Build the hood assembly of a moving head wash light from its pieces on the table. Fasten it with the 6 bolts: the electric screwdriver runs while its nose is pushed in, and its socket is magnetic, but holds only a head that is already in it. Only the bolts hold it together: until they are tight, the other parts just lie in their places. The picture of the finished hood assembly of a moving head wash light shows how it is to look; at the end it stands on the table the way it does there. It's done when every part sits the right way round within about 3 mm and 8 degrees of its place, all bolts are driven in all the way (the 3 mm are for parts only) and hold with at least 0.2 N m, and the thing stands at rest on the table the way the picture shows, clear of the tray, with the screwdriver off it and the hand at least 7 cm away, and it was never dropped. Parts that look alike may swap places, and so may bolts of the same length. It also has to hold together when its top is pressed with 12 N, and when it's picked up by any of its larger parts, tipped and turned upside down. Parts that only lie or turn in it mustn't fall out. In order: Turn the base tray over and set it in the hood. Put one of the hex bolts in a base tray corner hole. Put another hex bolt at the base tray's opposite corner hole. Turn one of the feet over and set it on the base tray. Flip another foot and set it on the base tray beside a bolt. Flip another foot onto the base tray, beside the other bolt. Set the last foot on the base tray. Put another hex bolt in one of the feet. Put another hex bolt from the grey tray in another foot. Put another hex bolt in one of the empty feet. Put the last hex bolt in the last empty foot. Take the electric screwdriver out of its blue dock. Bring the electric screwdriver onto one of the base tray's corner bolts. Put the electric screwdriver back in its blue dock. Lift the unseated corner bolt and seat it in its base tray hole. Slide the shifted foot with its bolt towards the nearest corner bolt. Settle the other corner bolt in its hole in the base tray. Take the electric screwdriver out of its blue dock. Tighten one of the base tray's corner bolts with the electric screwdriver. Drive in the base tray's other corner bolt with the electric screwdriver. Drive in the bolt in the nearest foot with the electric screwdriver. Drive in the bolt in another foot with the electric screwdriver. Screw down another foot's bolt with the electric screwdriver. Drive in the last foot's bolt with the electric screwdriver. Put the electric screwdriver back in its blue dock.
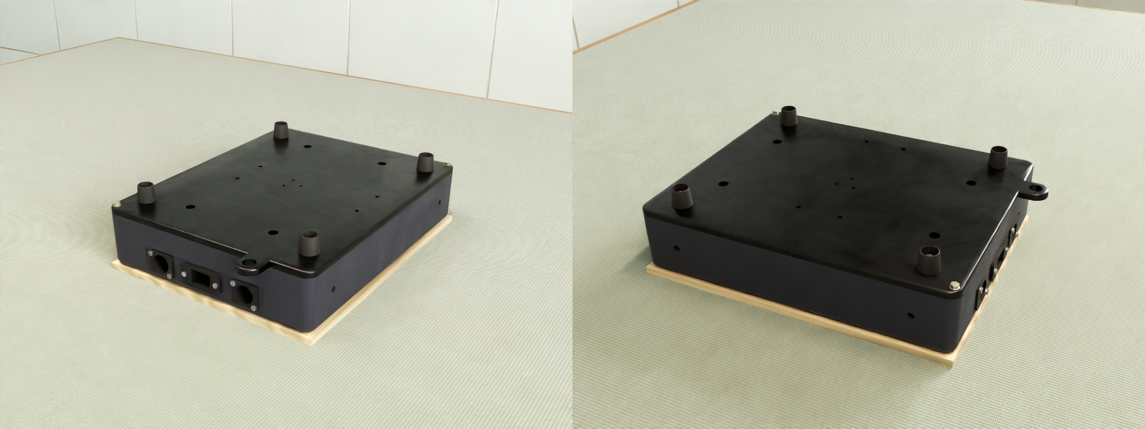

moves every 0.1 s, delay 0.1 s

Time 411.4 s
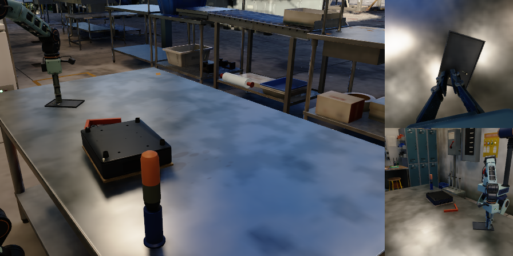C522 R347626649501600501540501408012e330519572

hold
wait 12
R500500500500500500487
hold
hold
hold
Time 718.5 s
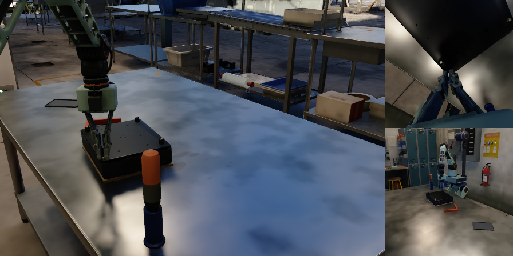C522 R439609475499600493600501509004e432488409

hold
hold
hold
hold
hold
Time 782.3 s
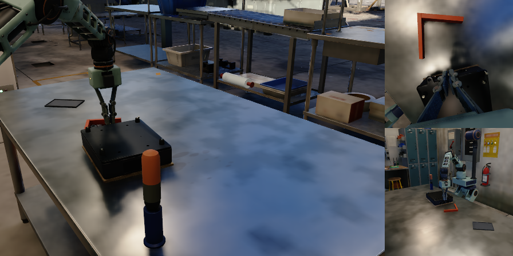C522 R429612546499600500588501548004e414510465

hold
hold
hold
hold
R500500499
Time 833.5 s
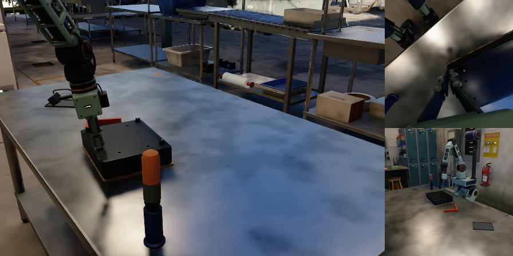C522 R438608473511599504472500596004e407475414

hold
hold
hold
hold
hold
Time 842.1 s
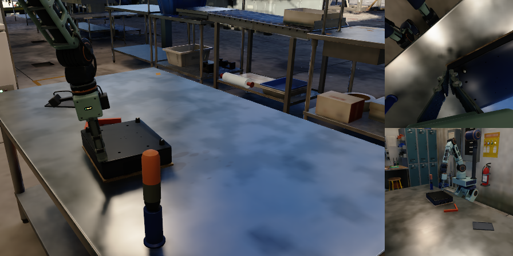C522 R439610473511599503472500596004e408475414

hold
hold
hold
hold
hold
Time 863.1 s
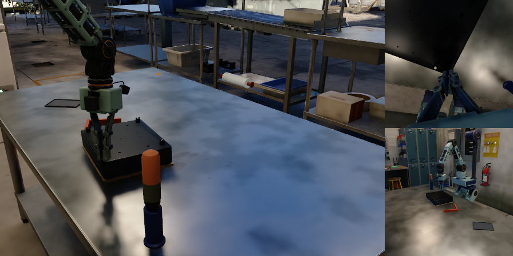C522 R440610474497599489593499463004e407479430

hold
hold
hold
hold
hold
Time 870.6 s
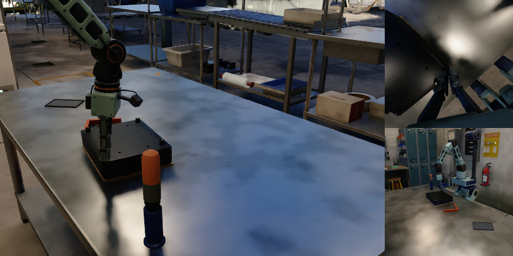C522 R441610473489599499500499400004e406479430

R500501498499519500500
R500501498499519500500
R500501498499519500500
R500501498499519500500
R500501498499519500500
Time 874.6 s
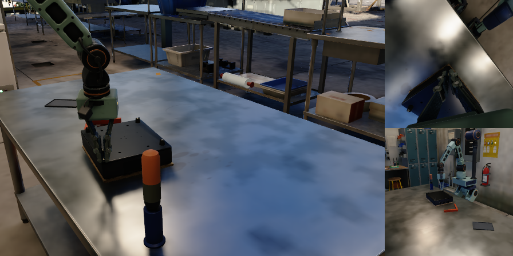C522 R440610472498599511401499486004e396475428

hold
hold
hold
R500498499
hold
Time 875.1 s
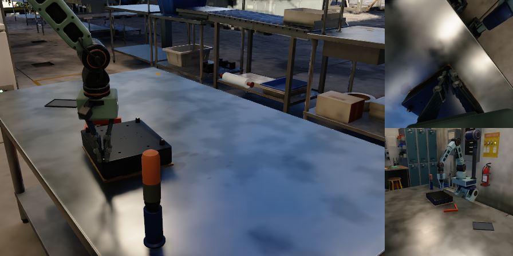C522 R440610472498599511401499486004e396475428

hold
hold
hold
hold
hold
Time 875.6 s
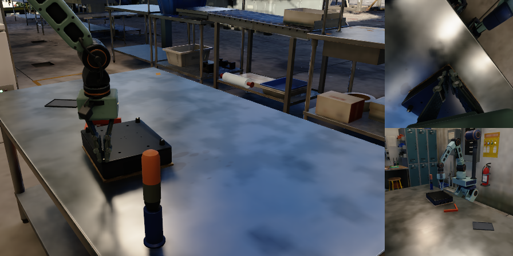C522 R440610472497599511401499486004e396475428

hold
hold
hold
hold
hold
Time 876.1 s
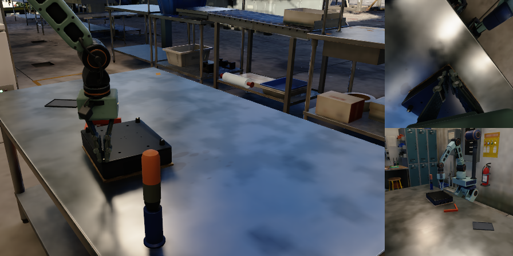C522 R440610472497599511401499486004e396475428

hold
hold
hold
hold
hold
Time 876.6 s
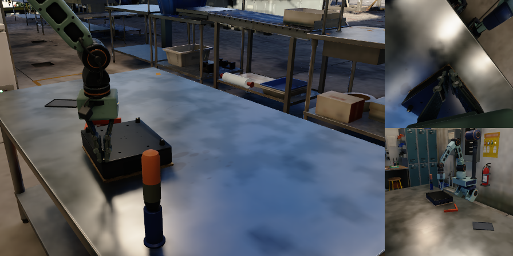C522 R440610472497599511401499486004e396475428

hold
hold
hold
hold
hold
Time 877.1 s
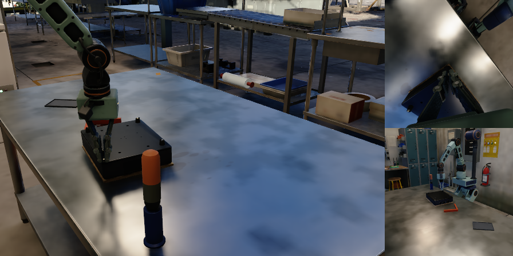C522 R440610472497599511401499486004e396475428

hold
hold
hold
hold
hold
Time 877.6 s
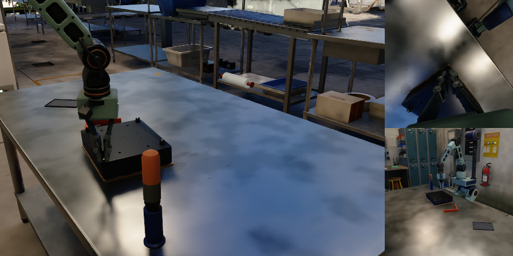C522 R440610472497599511401499486004e396475428

hold
hold
hold
hold
hold
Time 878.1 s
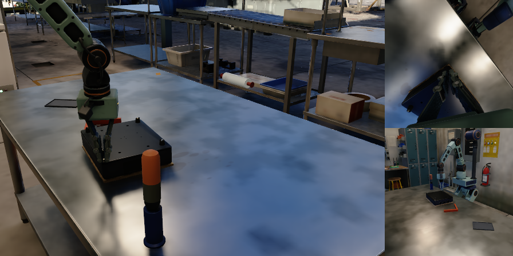C522 R440610472497599511401499486004e396475428

hold
hold
hold
hold
hold
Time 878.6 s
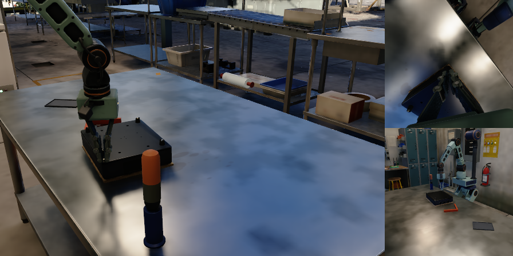C522 R440610472497599511401499486004e396475428

hold
hold
hold
hold
hold
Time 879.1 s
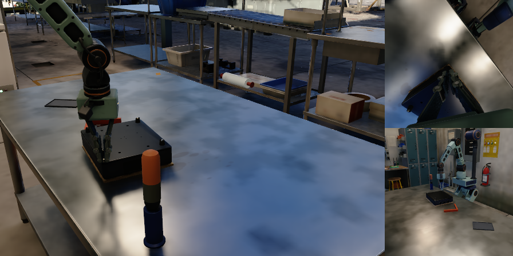C522 R440610472497599511401499486004e396475428

hold
hold
hold
hold
hold
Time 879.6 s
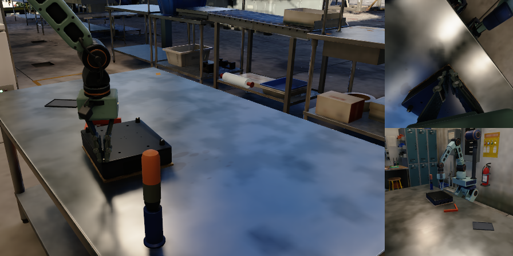C522 R440610472497599511401499486004e396475428

hold
hold
hold
hold
hold
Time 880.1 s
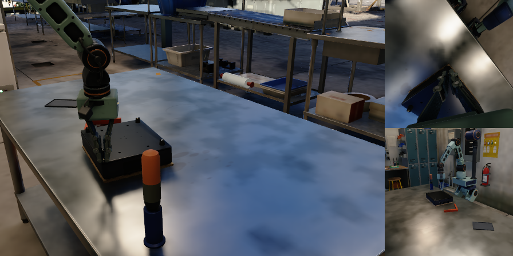C522 R440610472497599511401499486004e396475428

hold
hold
hold
hold
hold
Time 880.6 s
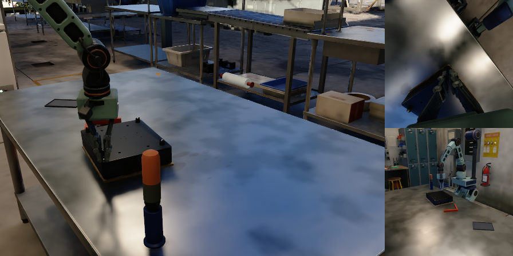C522 R440610472497599511401499486004e396475428

hold
hold
hold
hold
hold
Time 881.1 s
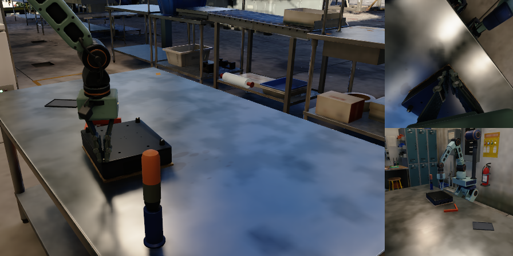C522 R440610472497599511401499486004e396475428

hold
hold
hold
hold
R500498500
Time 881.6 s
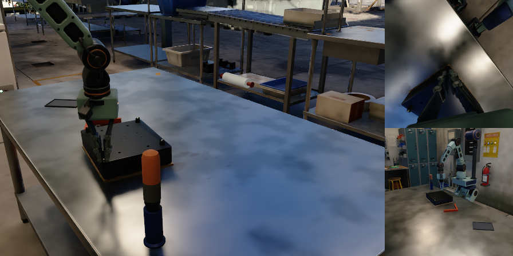C522 R440610472497599511401499486004e396475428

hold
hold
hold
hold
hold
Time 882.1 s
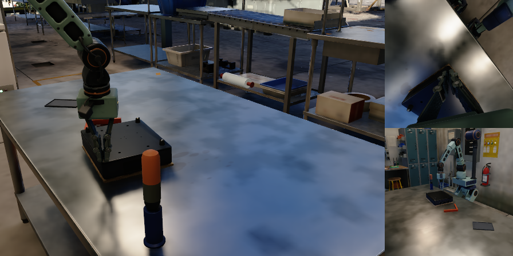C522 R440609472497599510401499486004e396475428

hold
hold
hold
hold
hold
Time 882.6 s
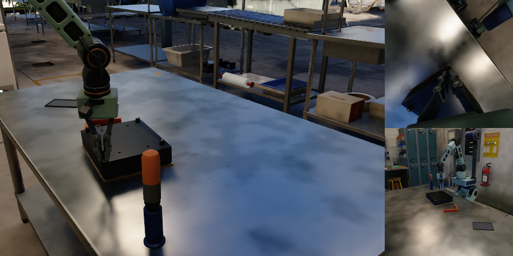C522 R440609472497599510401499486004e396475428

hold
hold
hold
hold
hold
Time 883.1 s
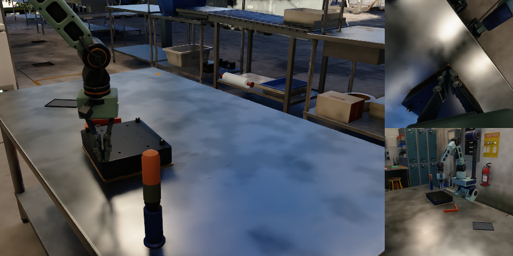C522 R440609472497599510401499486004e396475428

hold
hold
hold
hold
hold
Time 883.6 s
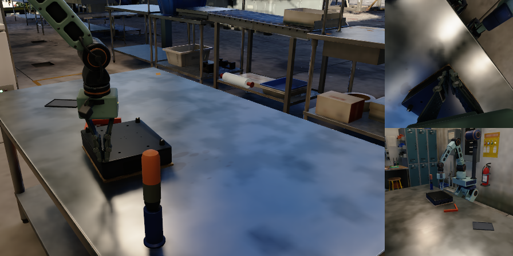C522 R440609472497599510401499486004e396475428

hold
hold
hold
hold
hold
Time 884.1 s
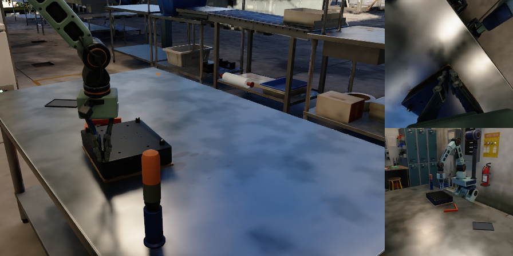C522 R440609472497599510401499486004e396475428

hold
hold
hold
hold
hold
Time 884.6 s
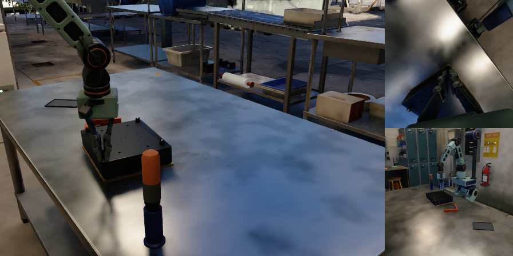C522 R440609472497599510401499486004e396475428

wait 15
R500501500
hold
R500501500
R500501500
R499502500
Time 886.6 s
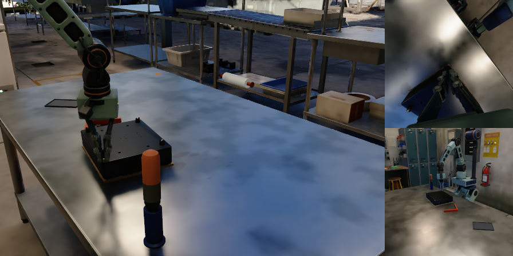C522 R440610472497599510401499486004e396475428

hold
R500500500
hold
hold
hold
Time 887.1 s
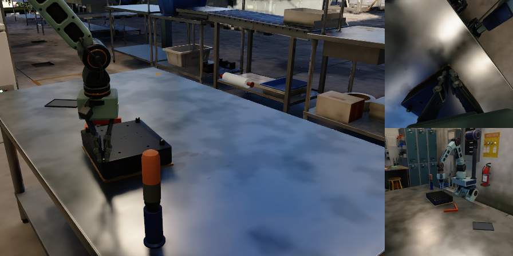C522 R440610472497599510401499486004e396475428

hold
hold
hold
hold
hold
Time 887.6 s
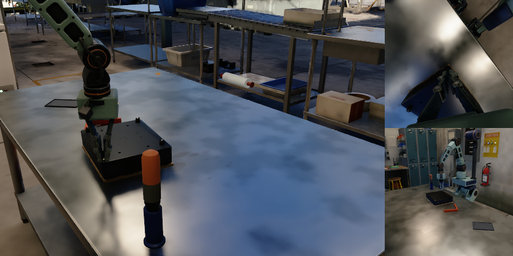C522 R440610472497599510401499486004e396475428

hold
hold
hold
hold
hold
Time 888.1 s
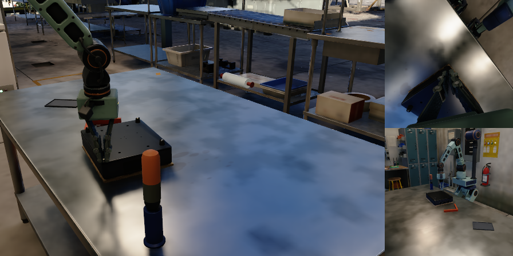C522 R440610472497599510401499486004e396475428

hold
hold
hold
hold
hold
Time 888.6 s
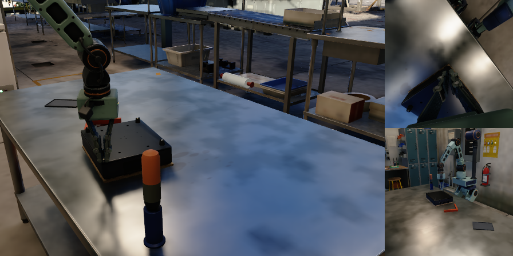C522 R440610472497599510401499486004e396475428

hold
R499500500500500500514
hold
R500500500500500500503
hold
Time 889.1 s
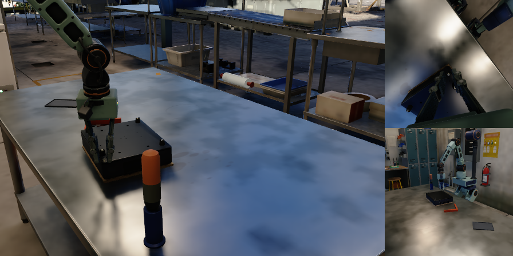C522 R439610472497599510401499486020e396475428

hold
hold
R500500500500500500504
hold
hold
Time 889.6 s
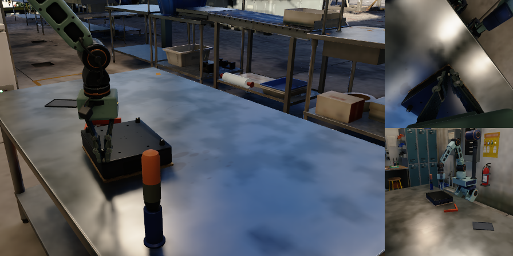C522 R440610472497599510401499486012e396475428

hold
hold
hold
R500499500
R500497500
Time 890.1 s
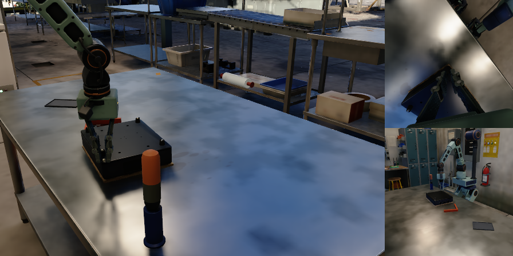C522 R440610472497599510401499486013e396475428

R500494500500500500515
R500492500
R499490500
R500489500
R500489500
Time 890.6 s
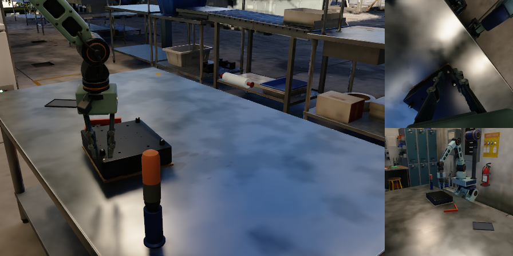C522 R439606472497599510401499486028e395474426

R500492500
R500495501
hold
R500499500
hold
hold
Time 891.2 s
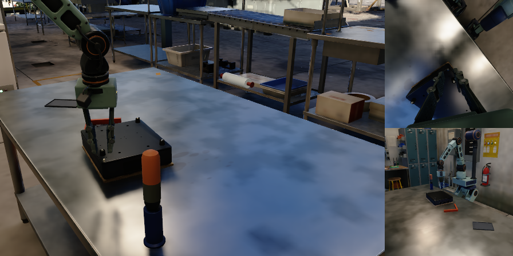C522 R440602472497599510401499486028e393473424

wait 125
R500500501
R499501505499501499500
R497501510497501499500
R495501515496502498500
R494501518495502498500
R495501519495502498500
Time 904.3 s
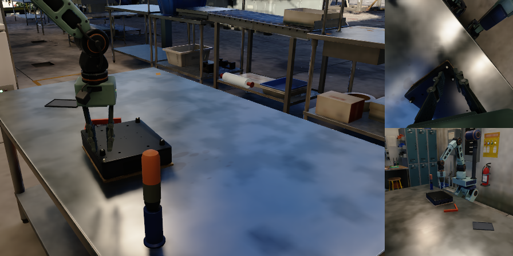C522 R439603475498600507401499487027e392474427

R496503516495502499500
R497505511496502499500
R498507506
R499508503
R500508500
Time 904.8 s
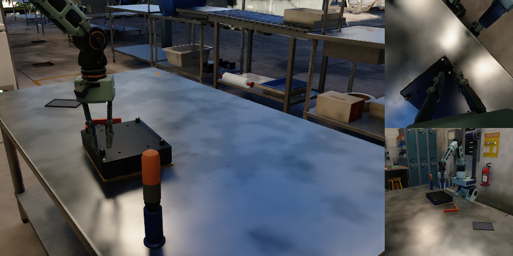C522 R436605483502600499400502491028e391477435

R500506500
R500504500
R500504500
R500505500
R500504500
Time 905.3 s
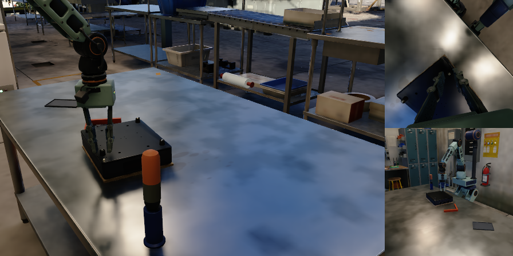C522 R436608483502600499400502491028e392478437

R500503500
hold
hold
R500499500500500500481
hold
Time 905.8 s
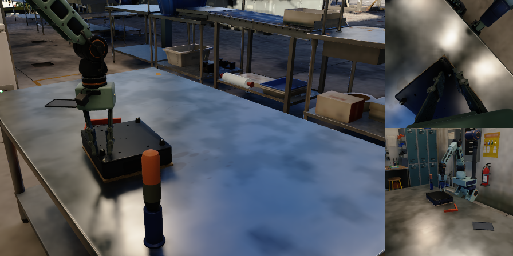C522 R436610483502600499400502491027e393478438

hold
hold
hold
hold
hold
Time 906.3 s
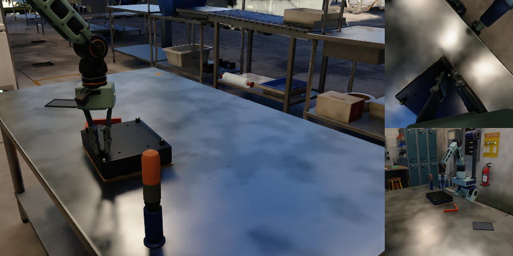C522 R436609483502600499400502491014e393478438

hold
hold
hold
hold
hold
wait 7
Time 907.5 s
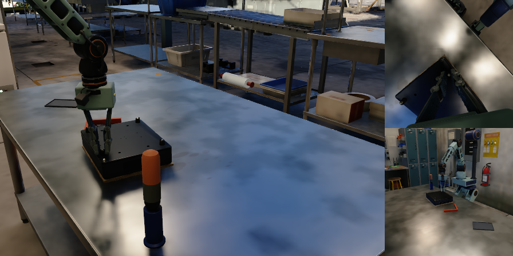C522 R436609483502600499400502491014e393478438

hold
hold
hold
hold
hold
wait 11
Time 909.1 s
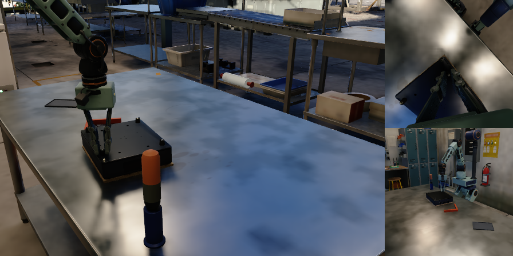C522 R436609483502600499400502491014e393478438

hold
hold
hold
hold
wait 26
R501499499
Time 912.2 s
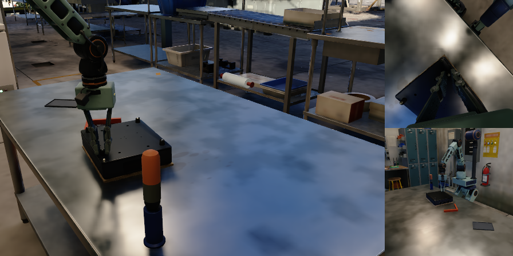C522 R436609483502600499400502491014e393478438

R502499498
R503499497
R503499496
R503499496
R503500496
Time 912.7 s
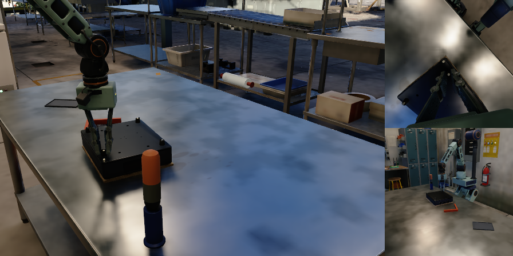C522 R437609482502600499400502491014e393478437

R503501496
R503501496
R503500496
R503500497
R502501498
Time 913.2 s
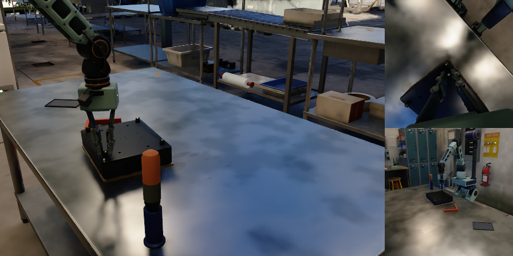C522 R439609480502600499400502491014e394478436

R501502499
hold
hold
hold
hold
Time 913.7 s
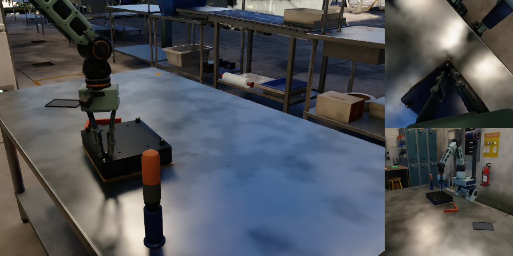C522 R440609479502600499400502491014e394478436

hold
hold
hold
hold
hold
